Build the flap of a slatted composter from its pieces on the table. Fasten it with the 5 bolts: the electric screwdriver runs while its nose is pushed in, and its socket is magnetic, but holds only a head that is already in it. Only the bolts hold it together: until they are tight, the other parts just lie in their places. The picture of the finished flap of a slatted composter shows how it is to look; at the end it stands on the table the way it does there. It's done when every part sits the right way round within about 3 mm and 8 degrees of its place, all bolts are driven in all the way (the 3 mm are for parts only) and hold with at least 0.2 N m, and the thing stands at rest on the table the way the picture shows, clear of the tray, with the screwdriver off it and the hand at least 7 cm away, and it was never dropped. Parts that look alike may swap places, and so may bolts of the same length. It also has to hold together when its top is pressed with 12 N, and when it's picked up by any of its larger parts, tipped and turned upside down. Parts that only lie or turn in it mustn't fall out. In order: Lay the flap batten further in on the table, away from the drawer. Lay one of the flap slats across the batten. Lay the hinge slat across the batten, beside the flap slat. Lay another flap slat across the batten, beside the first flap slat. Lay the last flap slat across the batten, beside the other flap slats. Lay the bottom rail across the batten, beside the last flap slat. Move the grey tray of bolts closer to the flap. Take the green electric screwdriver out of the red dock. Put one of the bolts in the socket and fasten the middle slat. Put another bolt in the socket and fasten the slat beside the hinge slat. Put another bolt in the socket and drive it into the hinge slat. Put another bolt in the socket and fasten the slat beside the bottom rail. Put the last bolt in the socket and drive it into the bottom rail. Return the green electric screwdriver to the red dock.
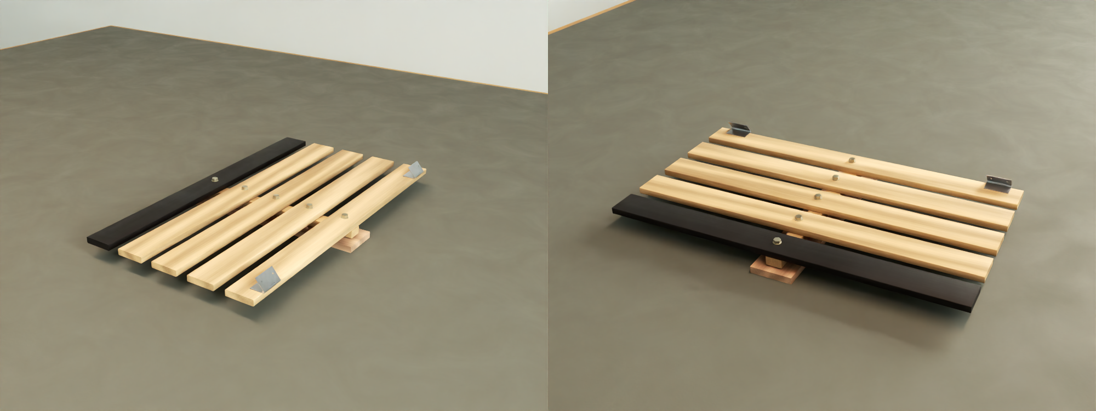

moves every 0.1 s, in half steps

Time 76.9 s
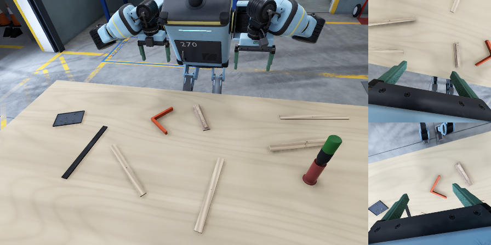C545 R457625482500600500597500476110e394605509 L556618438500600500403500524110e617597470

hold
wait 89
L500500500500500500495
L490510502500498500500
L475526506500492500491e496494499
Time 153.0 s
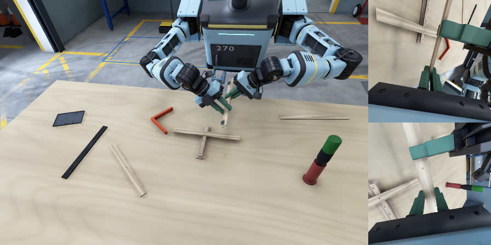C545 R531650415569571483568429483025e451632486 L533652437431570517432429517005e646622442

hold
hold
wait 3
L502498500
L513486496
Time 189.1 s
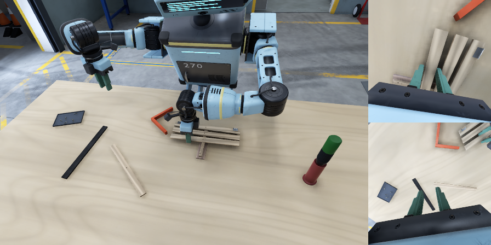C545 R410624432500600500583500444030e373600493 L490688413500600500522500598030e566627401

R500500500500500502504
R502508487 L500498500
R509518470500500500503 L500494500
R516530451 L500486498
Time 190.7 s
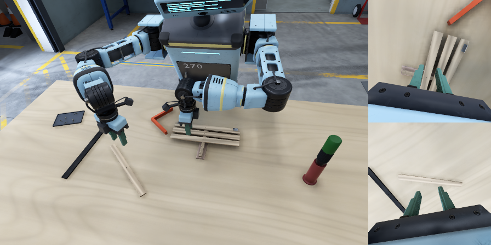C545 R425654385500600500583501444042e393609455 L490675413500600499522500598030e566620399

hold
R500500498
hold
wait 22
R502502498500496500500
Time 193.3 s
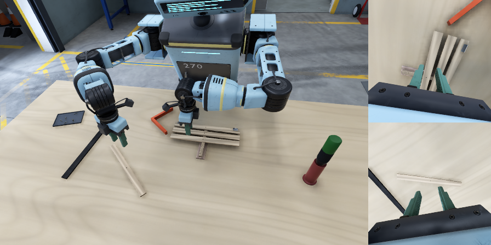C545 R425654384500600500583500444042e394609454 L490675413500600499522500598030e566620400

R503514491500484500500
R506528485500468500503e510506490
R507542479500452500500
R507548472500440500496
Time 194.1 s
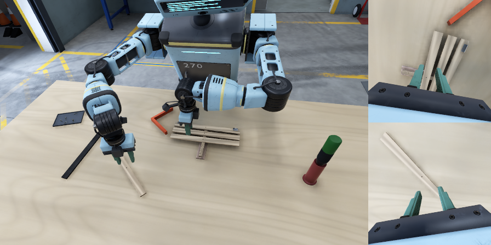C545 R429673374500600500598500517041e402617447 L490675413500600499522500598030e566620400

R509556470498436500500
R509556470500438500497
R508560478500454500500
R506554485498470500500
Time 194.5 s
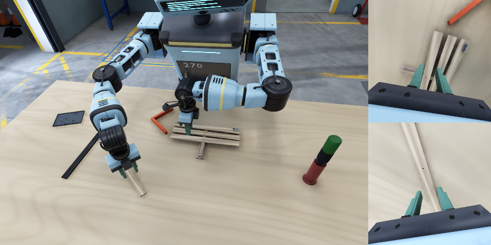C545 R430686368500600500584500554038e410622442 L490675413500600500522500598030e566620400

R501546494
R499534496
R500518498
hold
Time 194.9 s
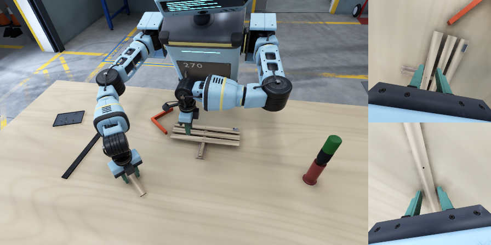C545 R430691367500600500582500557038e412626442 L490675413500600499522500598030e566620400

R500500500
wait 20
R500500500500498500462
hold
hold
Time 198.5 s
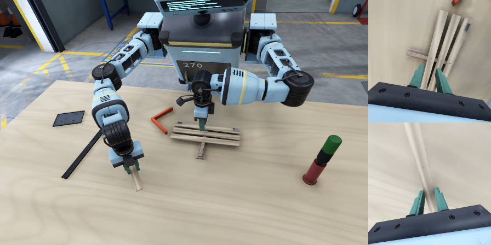C545 R436678369500600499594500533025e410619442 L507664408500600499521501598030e584614399

R547490514502570500500e503494495 L587448475
R547496516502572500500 L589448475
R549494514500572500500 L591446476
R549500514500572500500 L591448476
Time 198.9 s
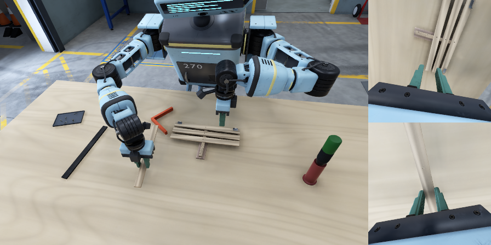C545 R446677372500600500598500481025e411619441 L527653403500600499521501598030e603609403

R549500514500572500500 L590448479e581476537
R549498516500572500500 L588448479
R551498516500570498500 L587446477
R549502516500570498500 L587448477
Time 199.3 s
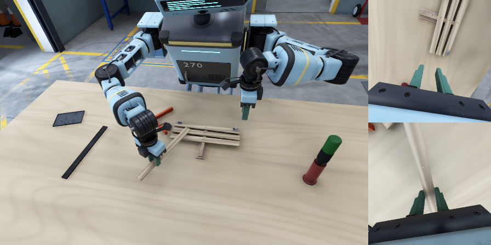C545 R457677376500600500575500434025e414620440 L546641398500600499522501598030e620604412

R547496514500572500500 L587446475
R547496514502572500500e518500489 L587448475500500500500
R549498516502572500500 L583452478e548482543
R547498516500572500500e519502491 L579456478e542474544
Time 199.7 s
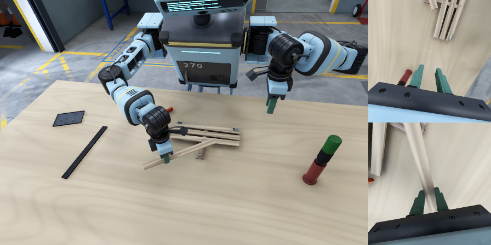C545 R467676379500600501530501405025e418620438 L565630393500600500522500598030e632602421

R547496512498568500500 L562466483
R541506515502562500500 L545478488
R534492506500550500500 L525482492
R524500508500534500500
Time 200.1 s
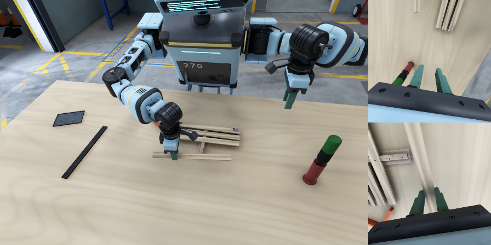C545 R476675381500600501485501401025e422621436 L575624390500600499522501598030e636600426

R513500504500518500500
hold
hold
R500500500
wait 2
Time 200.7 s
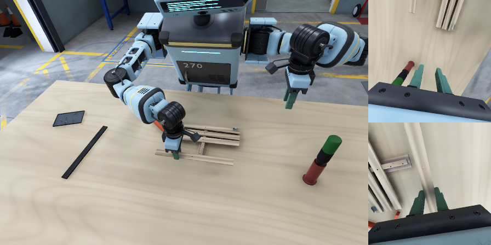C545 R478675382500600501478501403025e423622436 L575624390500600499521501598030e636600426

B495501500
B482504500
B466507500
R505494507 B455509500
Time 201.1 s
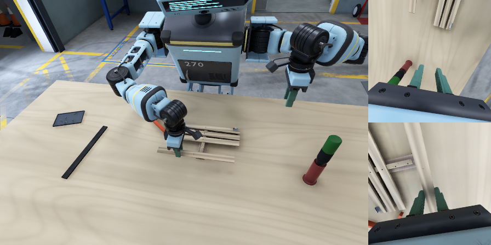C545 R481676388500600501478501403025e426622442 L578625395500600500522500598030e640600433

B453509500
B460508500
B474506500
hold
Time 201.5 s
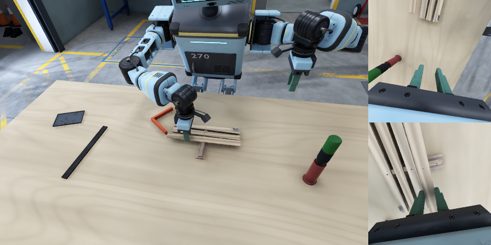C545 R489675405499600500478500403025e434622458 L586624413500600499521501598030e647600449

hold
hold
hold
hold
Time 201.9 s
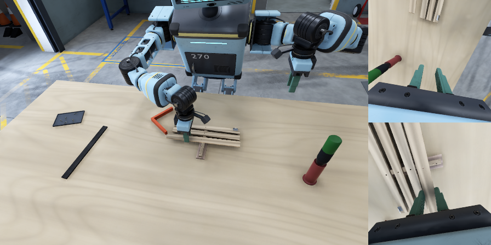C545 R489676403500600501478501403025e434622458 L586625412500600499522500598030e647600448

hold
hold
hold
hold
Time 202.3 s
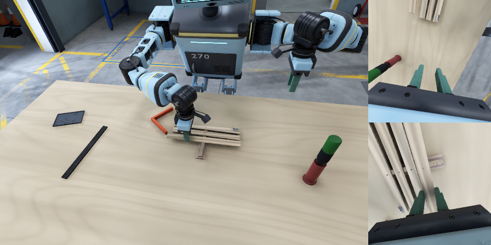C545 R489676404500600501478501403025e434622458 L586625412500600499521501598030e647600448

hold
hold
hold
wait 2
R500516502
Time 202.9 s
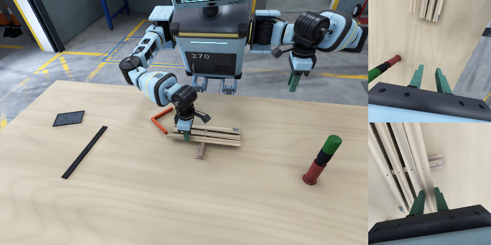C545 R489676404500600501478500403025e434622458 L586624412500600499521501598030e647600449

R500538502
R498548502
R498542502
R498526502498502498500
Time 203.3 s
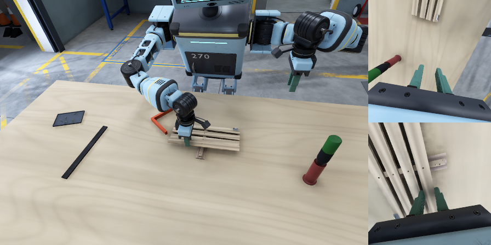C545 R489685404500600501478501403025e434626458 L586625412500600499521501598030e647600449

hold
R500500500500500500500
hold
R502500500
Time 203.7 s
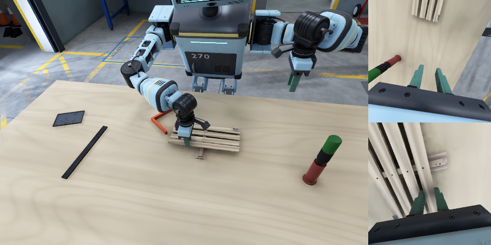C545 R489685405500600500477500403025e434627459 L586624412500600499521501598030e647600449

hold
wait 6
R498502500
R498506500
R498508500
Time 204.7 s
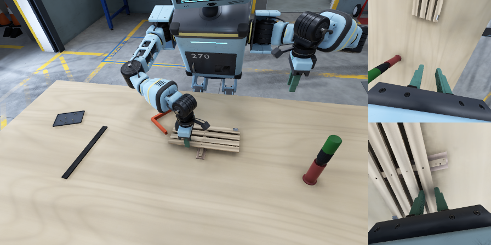C545 R489686405500600500477500403025e434628459 L586624412500600499521501598030e647600449

R500508500
R500508500
R500508500
R500508500
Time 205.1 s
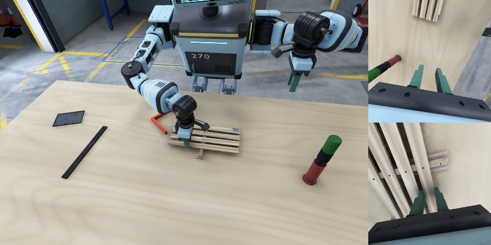C545 R488688405500600500477500403025e434628459 L586624412500600499521501598030e647600449

R500508500
R500500500
R500496500
hold
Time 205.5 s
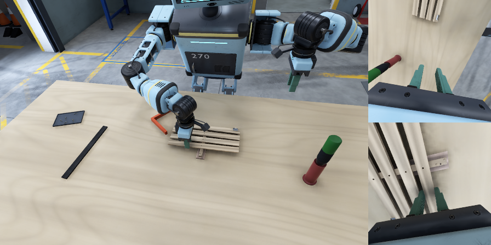C545 R489688405500600500477500403025e434629459 L586625412500600499521501598030e647600449

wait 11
R500502500
R500504500
hold
hold
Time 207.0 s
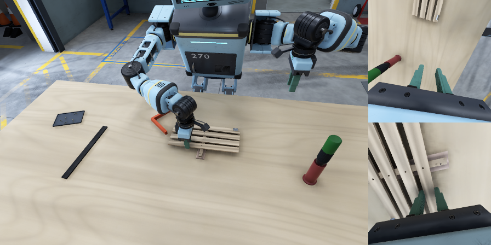C545 R488688405500600500477500403025e434629459 L586624412500600499521501598030e647600449

hold
hold
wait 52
R500500500500500500514
R500500500500500500505
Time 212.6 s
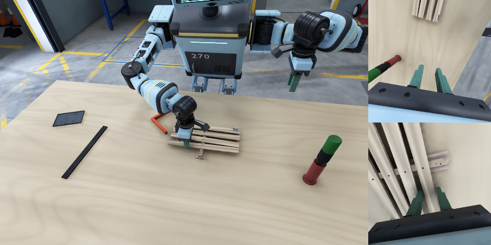C545 R488688405500600500477500403039e434629459 L586624412500600499521501598030e647600449

hold
hold
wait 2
R500498498
R500492498
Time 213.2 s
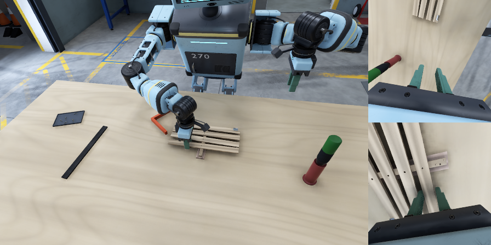C545 R488688404500600500477500403030e434629459 L586624412500600499521501598030e647600449

R500480498
R500462500
R488446502500500500504
R467432508
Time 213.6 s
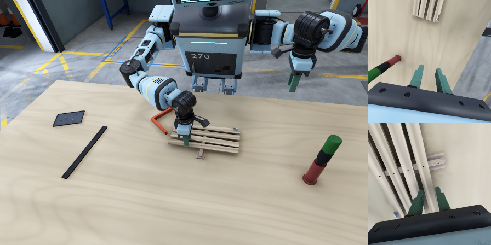C545 R488680404500600500477500403030e433625459 L586625412500600499521501598030e647600449

R439438512
R416458516e432474530
R404478520500500500503
R402484521
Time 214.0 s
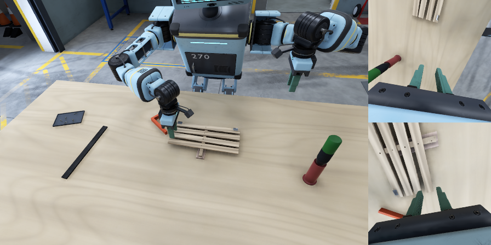C545 R471671408500600500477500403034e419620465 L586625412500600499521501598030e647600448

R402484523
R401482525
R401480525502500500503e442484552
R398480521
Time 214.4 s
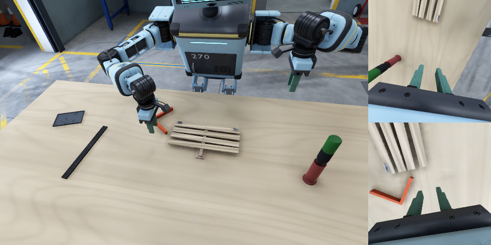C545 R450667413500600500477500403035e405619476 L586624412500600499521501598030e647600449

R398480521
R400484523
R400484523
R400484523e464486549
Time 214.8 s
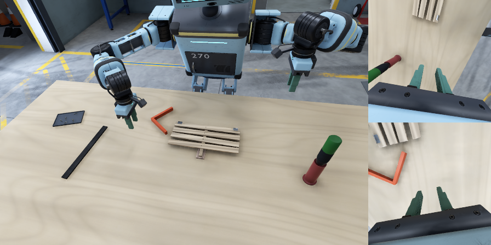C545 R428663418501600500477500403036e396617487 L586625412500600499521501598030e647600449

R402482523500500502503
R404482520
R404482520500500500504
R404484522
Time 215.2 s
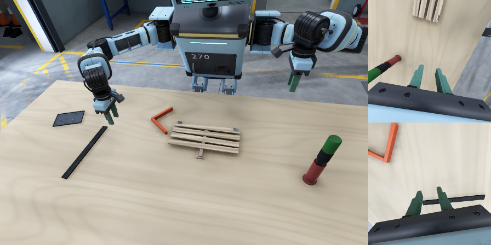C545 R407659422500600500477500403036e390615497 L586624412500600499521501598030e647600448

R406484522500500500505e484486535
R412484519
R425486515
R443490512
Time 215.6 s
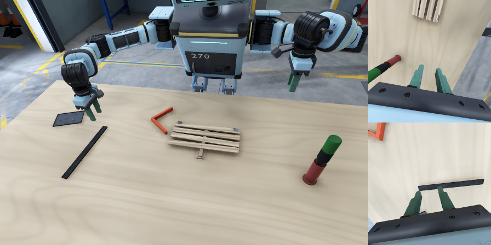C545 R389656426501600500477500403041e387612503 L586625412500600499521501598030e647600449

R467492508
R486496502
hold
hold
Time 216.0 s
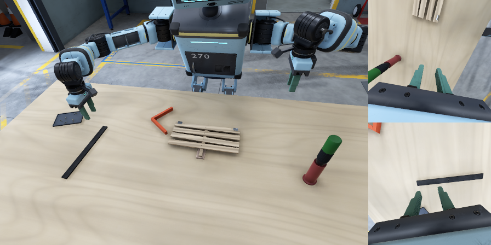C545 R384655427500600500477500403041e387612503 L586625412500600499521501598030e647600449

hold
hold
B503499500
B515496500
B530493501
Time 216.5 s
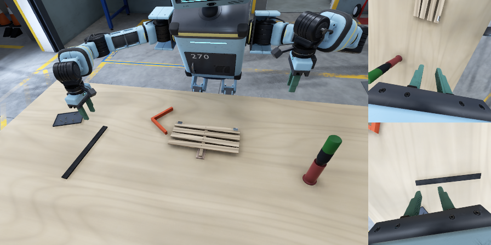C545 R383654425500600500477500403041e386612501 L585624410500600499521501598030e646600446

B541490501
B542489501
B534491500
B518495500
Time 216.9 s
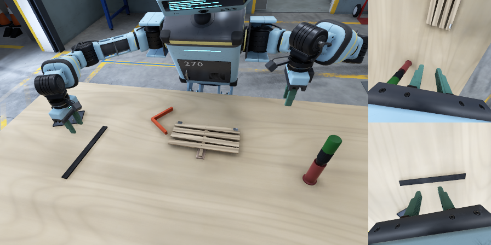C545 R374656408500600501478501403041e377612486 L576625393500600500521500598030e638600432

hold
hold
hold
hold
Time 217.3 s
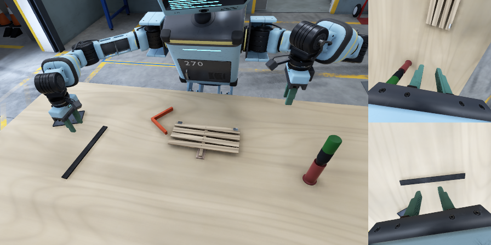C545 R375655409500600500478500403041e377612485 L577624395500600499521501598030e638600431

hold
hold
hold
hold
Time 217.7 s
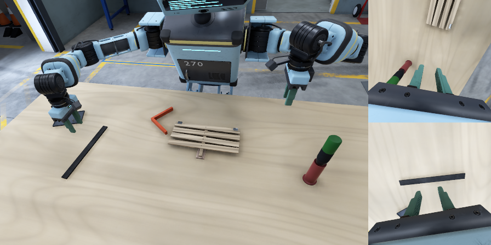C545 R375655409500600500478500403041e377612485 L577624394500600499521501598030e638600431

R500500500
hold
R500500500
hold
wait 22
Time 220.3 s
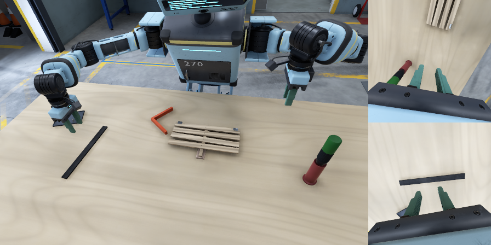C545 R374655409500600500478500403041e377612485 L577624394500600499521501598030e638600431

R498506498500492500500
R495516493500476500500
R491528485500460500500
R488540480500446500500
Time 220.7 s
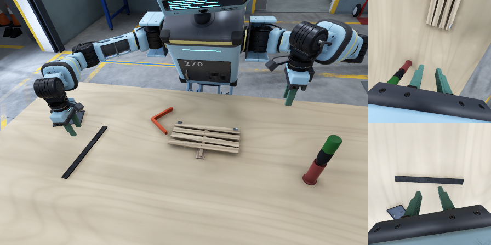C545 R373659407500600500499500400041e378613484 L577624394500600499521501598030e638600431

R486546480500436500500
R486544480500434500500
R486544480500434500500
R488544478498434500500e512510478
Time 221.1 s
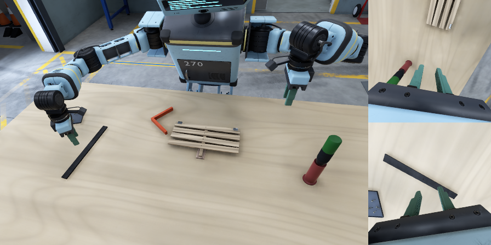C545 R370669402501600501547500411041e380617479 L577624394500600499521501598030e638600431

R488546478498432500500
R488544478498434502500
R488546480500434502503
R486546478500436500500
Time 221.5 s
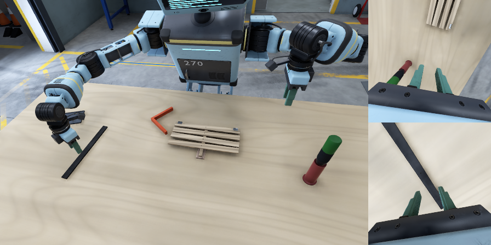C545 R367679398500600500583500444044e383620474 L577625394500600499521501598030e638599431

R488550480500444500495
R491554485500458500500
R492548491498476500500
R496538499
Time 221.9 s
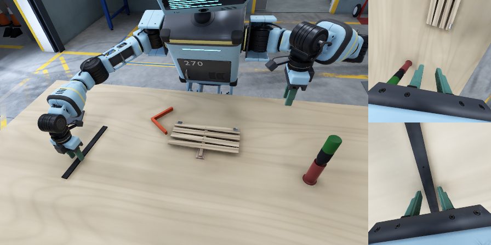C545 R365690395501600500595499468039e388625468 L577625394500600499521501598030e638599431

R498524500500498502500
hold
R500502500500500500503
R500500500
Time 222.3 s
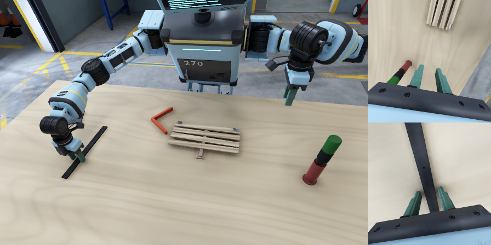C545 R365692395500600500595500468042e389626468 L577624394500600499521501598030e638599431

R500500500500500500496
hold
hold
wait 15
R500500500500500500462
